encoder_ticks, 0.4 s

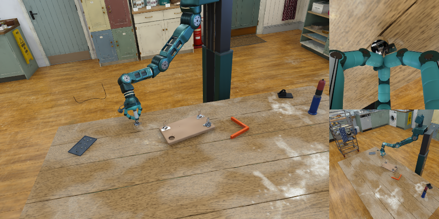R joints -17 50 46 38 -84 107, 605 226 88, 0 -1 -100, -2 -100 1, 2, tips 0 -10 136, 7 4 136, -8 5 136. Torso joints 647. Base. Camera 795 1308 870, -27 -78 -56, -91 40 -11
1858,2614,2572,2477,1096,3269,2,0,-10,136,7,4,136,-8,5,136,647,0,0,2048

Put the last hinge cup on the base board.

1781,2617,2583,2482,1076,3270,0,0,-6,133,4,2,134,-3,1,132,647,0,0,2048
